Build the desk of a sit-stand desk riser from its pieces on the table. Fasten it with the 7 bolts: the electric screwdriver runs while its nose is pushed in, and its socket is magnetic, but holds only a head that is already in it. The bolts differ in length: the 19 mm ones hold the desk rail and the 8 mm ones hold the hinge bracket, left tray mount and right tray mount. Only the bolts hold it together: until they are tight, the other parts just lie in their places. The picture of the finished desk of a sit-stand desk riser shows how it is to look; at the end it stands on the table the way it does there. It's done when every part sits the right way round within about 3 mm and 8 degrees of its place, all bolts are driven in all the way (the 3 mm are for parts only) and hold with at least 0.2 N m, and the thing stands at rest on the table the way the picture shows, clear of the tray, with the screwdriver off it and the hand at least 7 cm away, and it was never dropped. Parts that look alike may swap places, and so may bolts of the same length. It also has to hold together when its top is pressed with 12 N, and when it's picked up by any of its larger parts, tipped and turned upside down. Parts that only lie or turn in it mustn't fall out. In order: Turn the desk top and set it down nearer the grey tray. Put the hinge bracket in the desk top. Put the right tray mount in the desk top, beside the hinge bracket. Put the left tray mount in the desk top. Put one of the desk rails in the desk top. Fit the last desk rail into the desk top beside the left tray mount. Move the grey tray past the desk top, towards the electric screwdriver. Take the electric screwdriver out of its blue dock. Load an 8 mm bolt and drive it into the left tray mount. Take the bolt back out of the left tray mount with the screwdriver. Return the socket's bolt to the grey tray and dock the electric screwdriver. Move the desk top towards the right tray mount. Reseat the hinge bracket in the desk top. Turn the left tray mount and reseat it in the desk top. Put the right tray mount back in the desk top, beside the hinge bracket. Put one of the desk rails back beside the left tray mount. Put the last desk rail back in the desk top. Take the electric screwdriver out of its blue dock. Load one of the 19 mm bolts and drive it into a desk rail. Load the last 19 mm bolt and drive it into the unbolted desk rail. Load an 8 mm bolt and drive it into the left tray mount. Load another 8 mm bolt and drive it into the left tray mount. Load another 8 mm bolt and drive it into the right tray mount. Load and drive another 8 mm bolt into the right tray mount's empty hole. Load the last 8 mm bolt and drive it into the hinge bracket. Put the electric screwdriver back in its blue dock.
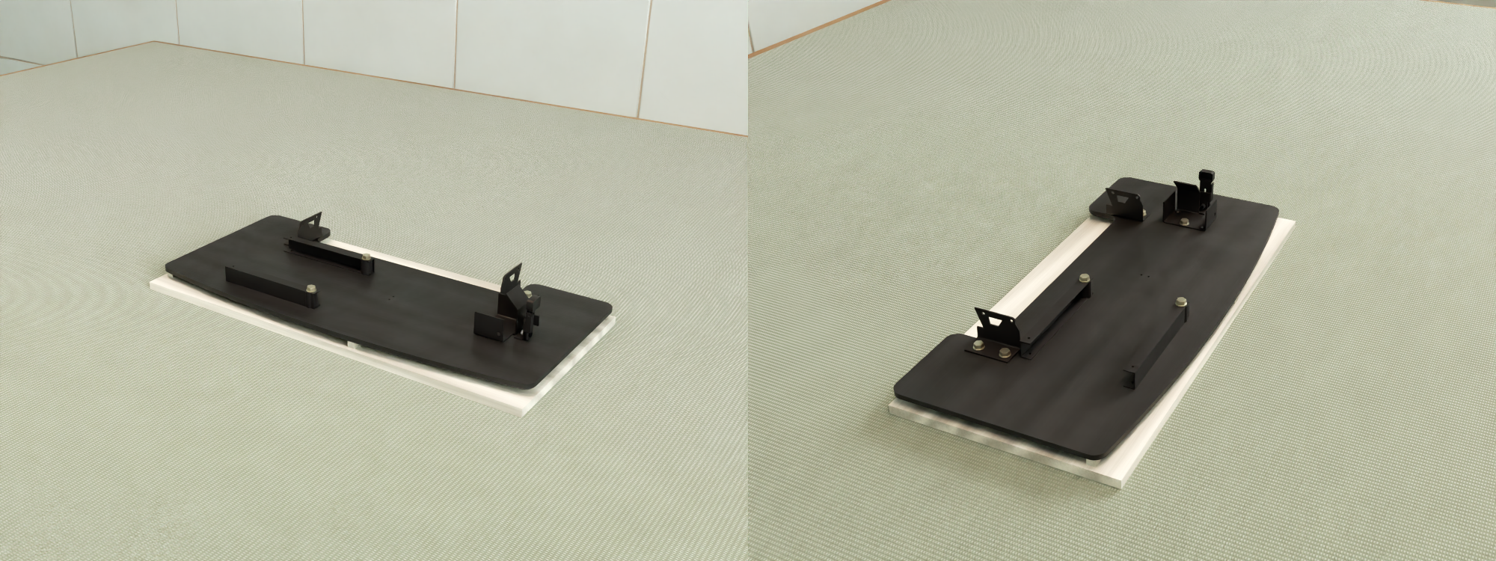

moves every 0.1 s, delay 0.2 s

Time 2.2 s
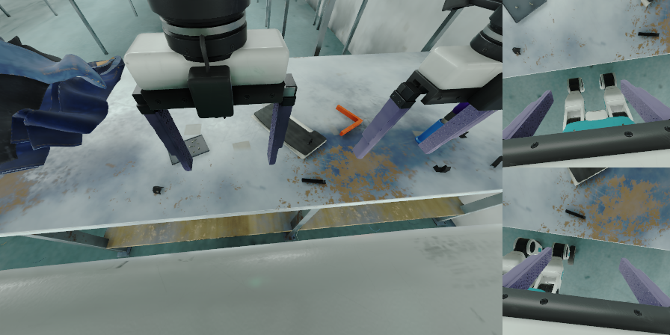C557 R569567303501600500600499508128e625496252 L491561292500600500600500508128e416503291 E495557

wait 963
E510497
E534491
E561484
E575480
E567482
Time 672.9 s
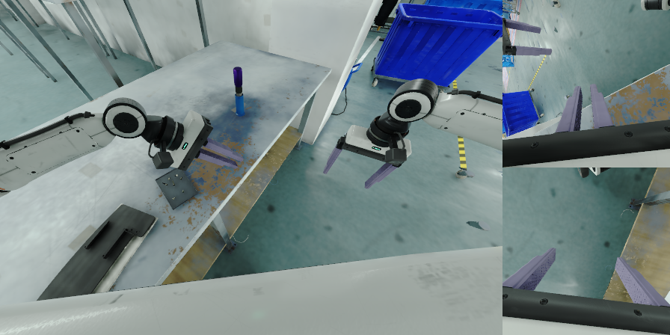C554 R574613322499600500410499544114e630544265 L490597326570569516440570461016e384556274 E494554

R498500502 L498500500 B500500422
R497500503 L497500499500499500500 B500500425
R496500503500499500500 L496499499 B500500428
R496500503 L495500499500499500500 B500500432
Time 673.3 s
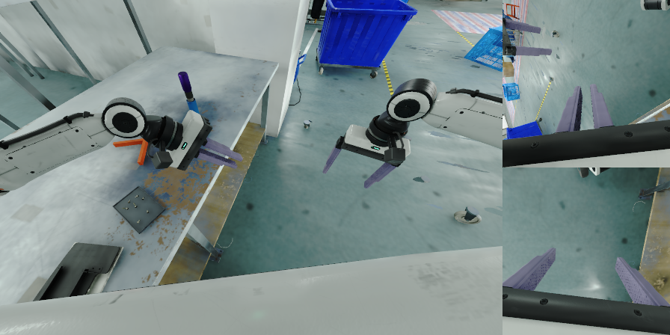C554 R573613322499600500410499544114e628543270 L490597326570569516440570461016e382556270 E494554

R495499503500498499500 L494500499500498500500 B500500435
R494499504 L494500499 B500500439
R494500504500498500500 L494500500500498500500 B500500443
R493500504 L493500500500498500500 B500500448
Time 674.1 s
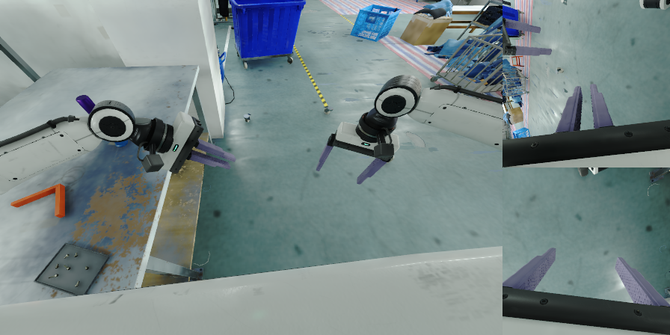C554 R568613326499600500408499540114e625544275 L485597325569570519442569458016e379555266 E494554

R491500506500497500500 L491500498500498500500e493494492 B500500474
R490500506500497500500 L490500498500497500500 B500500481
R489500505500497500500 L490500498500497500500 B500500487
R489500505 L490501498500497500500 B500500492
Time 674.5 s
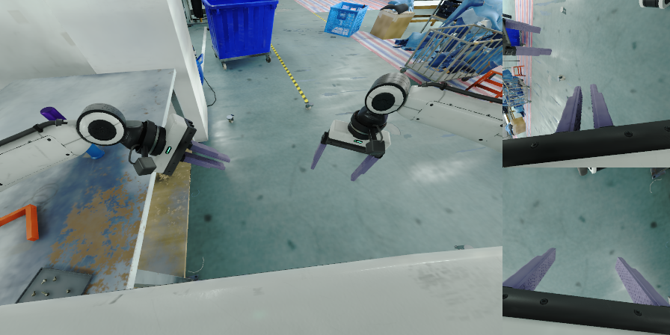C554 R565613328499600500407499537114e622545279 L481597324569570521443569456016e376554263 E494554

R490500506500498500500 L490500498
R491500505500497500500 L491499498500498500500
R493500503 L494500498500498500500
R496500502 L497500499
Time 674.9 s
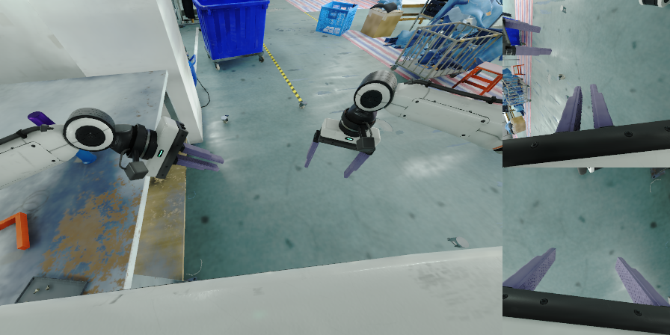C554 R560613330499600500406499534114e619546283 L477597324568570524445569454016e373553259 E494554

hold
hold
hold
R500500500
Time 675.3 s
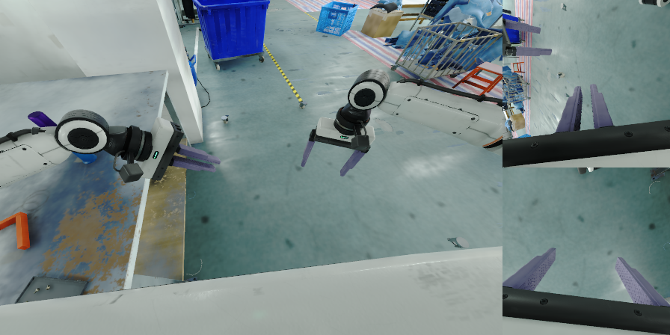C554 R558613331499600500405499531114e617547285 L474597323567570525446570453016e372552257 E494554

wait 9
L499500500500499500504
L490498503499495498500
L480496506497489496512
L468494509495481493500
L458492512493475491512
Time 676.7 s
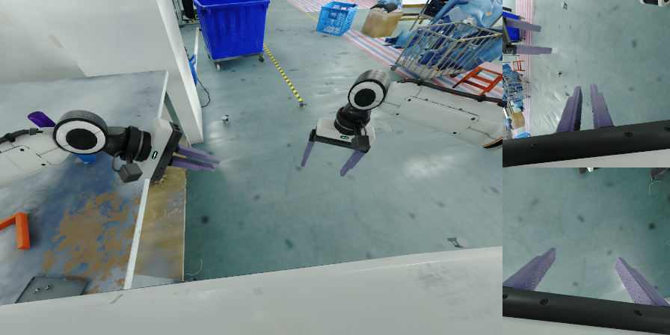C554 R558613331499600500405499532114e617547285 L474597323567569526447570452016e371552255 E494554

L453490513492473491500
L452490514492473491508
L451490514493472490500
L449491514493472490508
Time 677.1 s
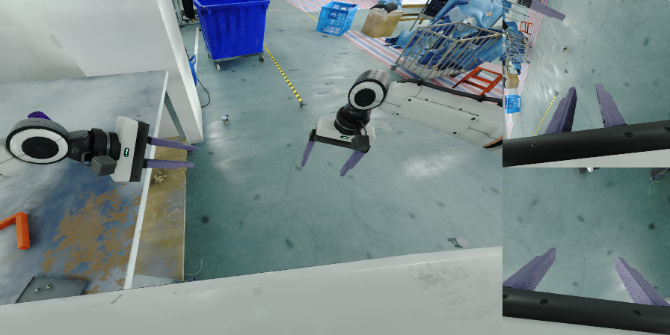C554 R558613332499600500405499532114e617547285 L456593328563565543477568431037e365547242 E494554

L448491513493472491500
L447491513493472491508
L448491511492472491500
L448491510492472490508
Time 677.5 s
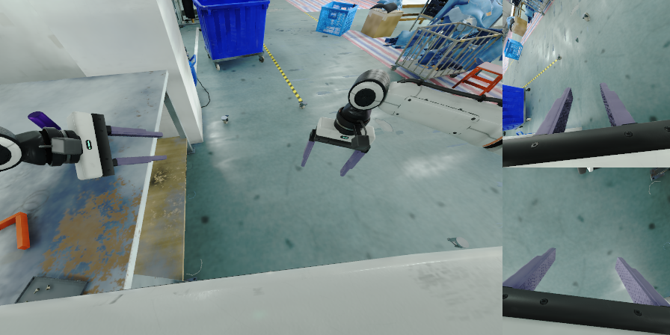C554 R558613332499600500405499532114e617547285 L436589334552562559514562422053e362541229 E494554

L449491510493472490500
L449491509493472491508
L449492510492472491500
L448492511492472491503
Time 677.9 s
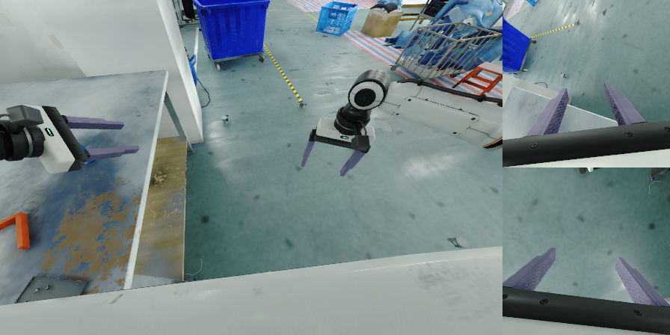C554 R558613332499600500405499532114e617547285 L411585339531564571559545433069e362537222 E494554

L449492510493472491500
L449491509493471491500
L449492508493471490500
L449494508492472490500e501502520
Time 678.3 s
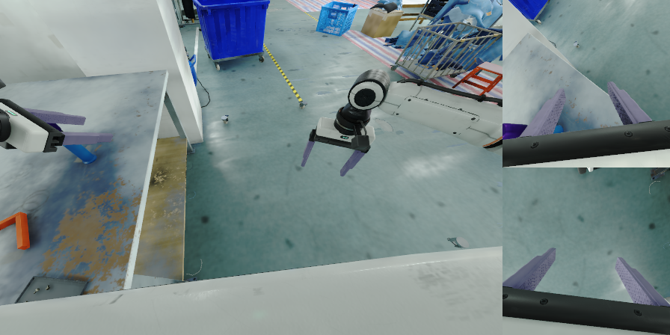C554 R558613331499600500405499532114e617547285 L388581344510570571587528461080e362537223 E494554

L449493507492472491500
L449492506493472492500
L450493506493473492500
L453493506493474491500
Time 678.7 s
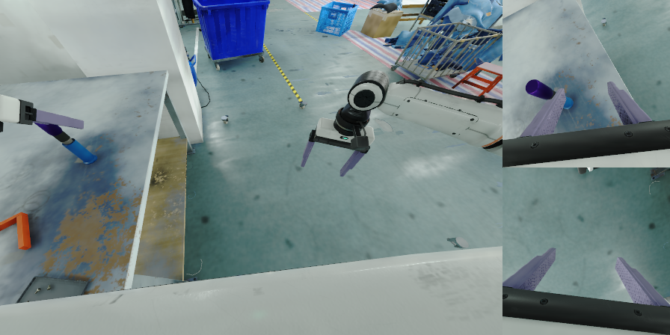C554 R558614332499600500405499532114e617547285 L366578347492578562599511500080e363539232 E494554

L463495504494479493500e508496530
Re500502500 L474496503496485496500
L486498502498492499500e504497512
hold
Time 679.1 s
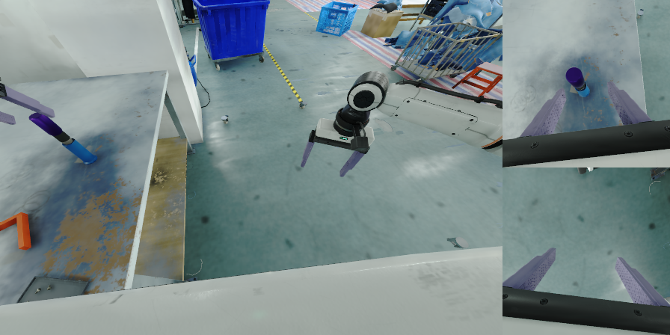C554 R558615331499600500405499532114e617547284 L346576350481586548593500536080e366540246 E494554

hold
hold
hold
hold
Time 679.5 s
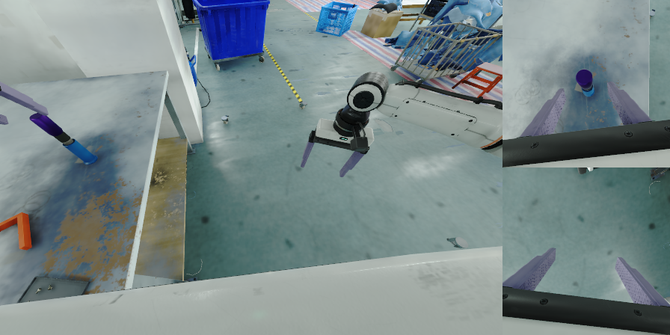C554 R558615332499600500405499532114e617547285 L342575350479587545591500542080e367539249 E494554

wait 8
L500501501500499500484
L497508504
L495517508
L493524511
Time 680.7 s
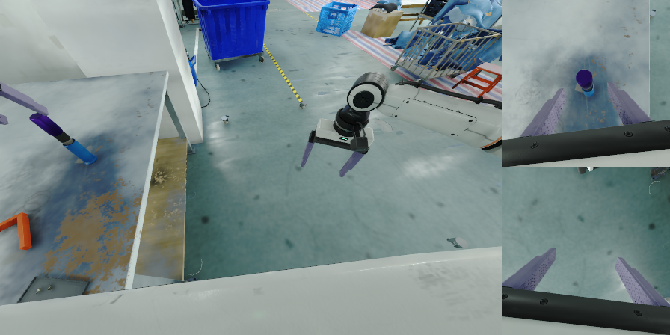C554 R558615332499600500405499532114e617547285 L342575351479586545590500543080e367539249 E494554

L491528513500500500478
L492527514
L494526514
L495523513
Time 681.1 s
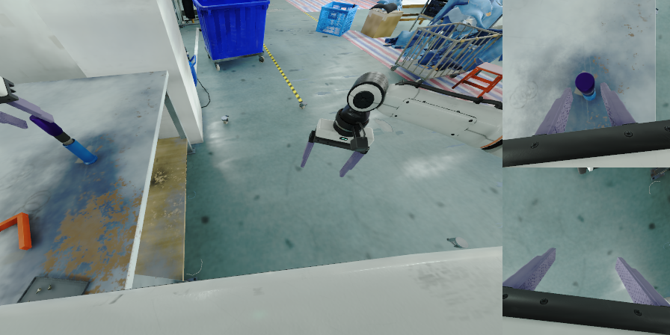C554 R558615332499600500405499532114e617547285 L339585355479587545590500543052e369542253 E494554

L495520511
L497514507
L498508504
L499503502
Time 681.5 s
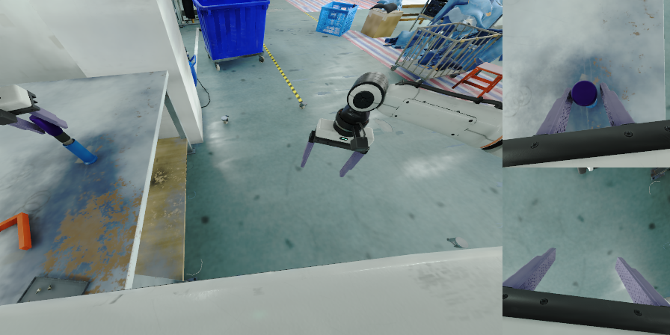C554 R558615332499600500405499532114e617547285 L337595361479587545590500543052e372546259 E494554

hold
hold
L500500500500500500460
L500500500500500500460
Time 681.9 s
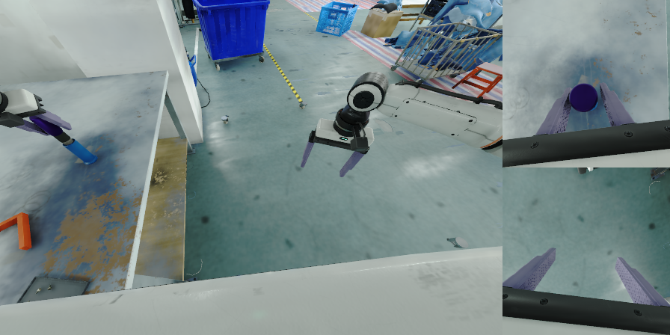C554 R558615332499600500405499532114e617547285 L336598362479587545590500543052e373546260 E494554

L500500500500500500460
hold
L500500500500500500460
L501500500500500500490
L501500500500500500490
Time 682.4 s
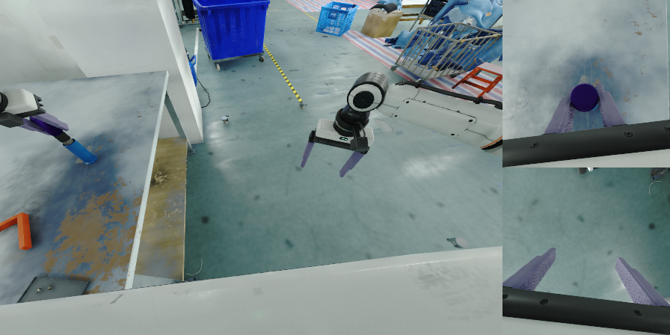C554 R558615332499600500405499532114e617547285 L336598362479587545590500543037e373546260 E494554

L501500500500500500490
hold
hold
hold
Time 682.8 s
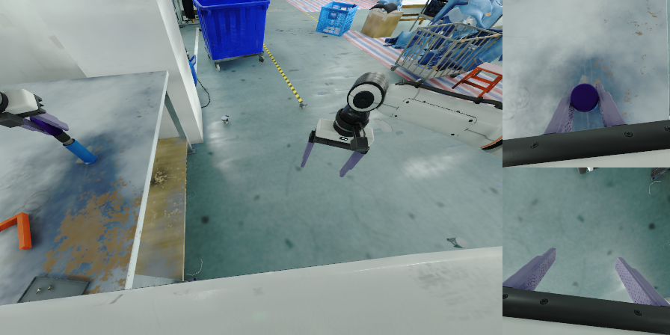C554 R558615332499600500405499532114e617547285 L336598362478586545590500543037e373546260 E494554

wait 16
L500498500
L501492500
L501486500
L500481500
L500479500
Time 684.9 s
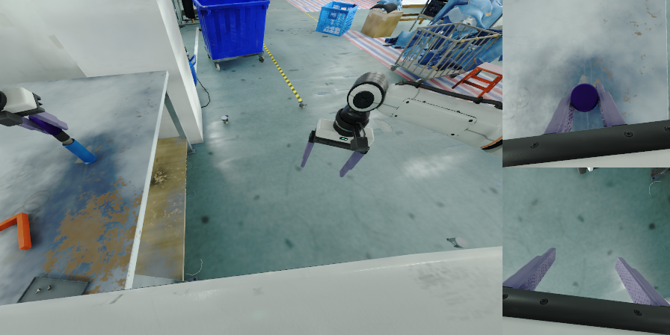C554 R558615331499600500405499532114e617547284 L337597362479587545590500543037e373546260 E494554

L500474501
L500468501
L501463501
L501462501
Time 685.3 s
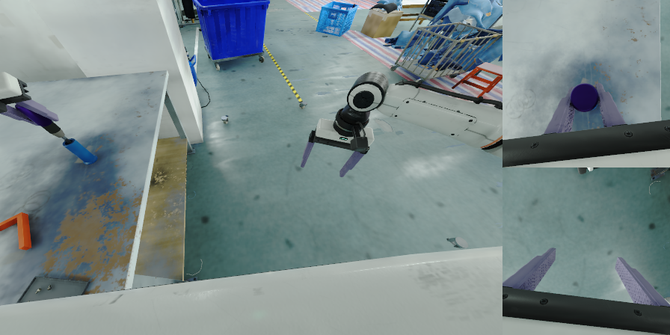C554 R558615331499600500405499532114e617547284 L337586362479587545590500543037e373543261 E494554

L502462500e503481506
L507466498500501500500
L523478494501505500500
L538491491501508500500
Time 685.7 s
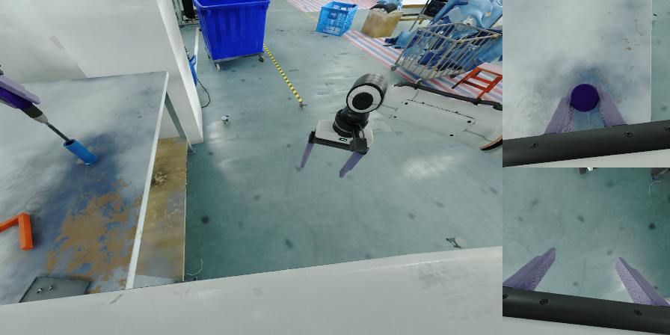C554 R558616331499600500405499532114e617548284 L337571362479587545590500543037e375537264 E494554

L546498488500509500500
L549501488499509499500
L550503488499509499500e492503484
L550504487500509499500
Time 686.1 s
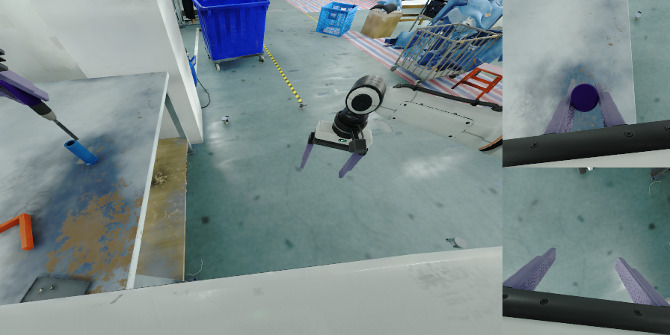C554 R558616331499600500405499532114e617548284 L354568358483586548595500532037e371538258 E494554

L549504487500510499500
L548502489500510499500
L548503489499509500500
L549503488499509500500
